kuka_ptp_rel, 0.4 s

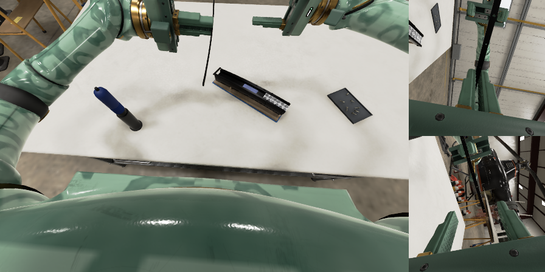R joints 98 46 -95 79 -15 67 152, 592 -109 289, 1 100 0, 0 0 100, 60. L joints 68 41 -54 105 148 -50 38, 504 18 287, -2 -100 -4, -5 -4 100, 6. Torso joints 233. Base. Camera 169 3 480, 36 2 -93, 7 -100 0

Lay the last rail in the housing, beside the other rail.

R: PTP_REL {A1 -0.04, A2 -0.01, A3 0.00, A4 -0.07, A5 -0.01, A6 0.07, A7 -0.05}
L: PTP_REL {A1 -1.23, A2 -1.75, A3 1.23, A4 -0.07, A5 -1.52, A6 0.58, A7 2.26}
L: GRIP(0.0)
